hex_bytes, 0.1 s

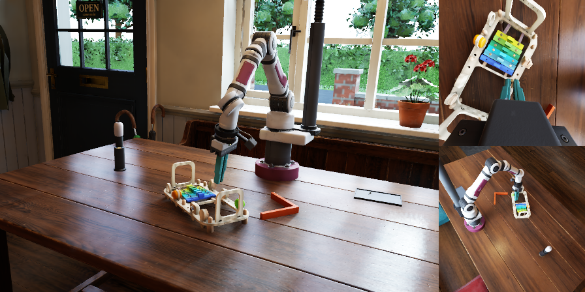R 11 379 1099, -11 97 24, 58 -13 80, 6. Camera 471, 1 24 97, 100 -3 0

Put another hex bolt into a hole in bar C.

80B7DF89A81C818837FFF
